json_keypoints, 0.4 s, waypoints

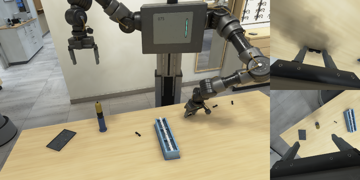R 388 -437 441, 0 0 -100, 1 100 0, 110. L 253 124 15, -29 -17 -94, 51 -86 0, 54. Base. Camera 1174 -75 744, -85 -13 -51, -12 99 -7
{"right": {"points": [388.3, -437.0, 560.8, 387.8, -502.0, 440.8, 388.7, -372.0, 440.8]}, "left": {"points": [287.6, 145.1, 127.6, 271.7, 92.6, 14.7, 234.0, 155.9, 14.7]}, "base": [0.0, 0.0, 0.000]}

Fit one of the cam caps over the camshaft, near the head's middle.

{"right": {"points": [388.3, -436.9, 560.8, 387.8, -501.9, 440.8, 388.7, -371.9, 440.8]}, "left": {"points": [287.7, 145.1, 127.7, 265.6, 103.1, 14.8, 240.4, 145.3, 14.7]}}
